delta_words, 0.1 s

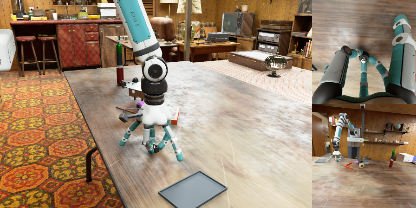R -4 422 756, 0 100 0, 45 0 89, 24, tips 0 -19 146, 99 -32 140, 12 16 146, -12 17 146, -100 -32 139. Base. Camera 437, 0 35 94, 100 0 0

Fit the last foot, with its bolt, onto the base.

R up 1 close 15t500504498i499500501m497497498r502497498l503501502 B500500500
